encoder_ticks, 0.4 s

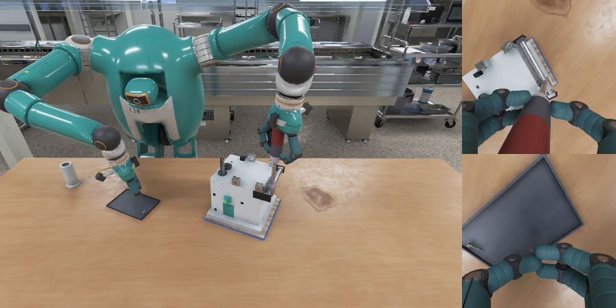R joints 89 34 -87 94 -88 69 45, 390 2 33, -19 11 -98, -84 -53 10, 0, tips 0 -6 129, 12 4 130, -12 4 130. L joints 120 78 -118 71 -57 84 41, 506 439 252, -13 -5 -99, 83 54 -13, 21, tips 0 19 128, 12 -16 130, -12 -21 129. Torso joints 461. Base. Camera 1057 323 607, -84 0 -54, 0 100 0
3061,2434,1061,3120,1045,2838,2560,0,0,-6,129,12,4,130,-12,4,130,3416,2937,706,2861,1397,3009,2512,21,0,19,128,12,-16,130,-12,-21,129,461,0,0,2048

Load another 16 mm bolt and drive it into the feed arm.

3062,2434,1062,3119,1046,2839,2560,0,0,-5,128,12,4,130,-12,2,129,3413,2939,705,2865,1397,3005,2512,6,0,8,122,12,-6,125,-12,-10,124,461,0,0,2048
